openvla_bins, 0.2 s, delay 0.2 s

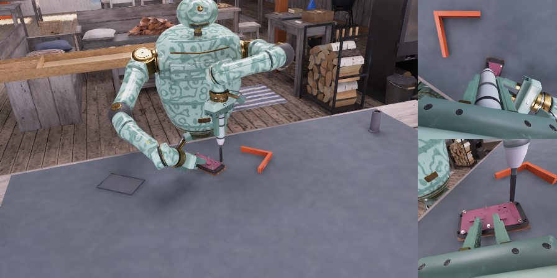R -34 80 1363, 58 11 81, 76 26 -59, 23. L 41 -32 1306, 4 89 46, -65 37 -66, 31. Base. Camera 1503, -5 -88 -47

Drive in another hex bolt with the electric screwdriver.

128 128 128 128 128 128 54 127 129 125 128 128 128 50 128 128 128
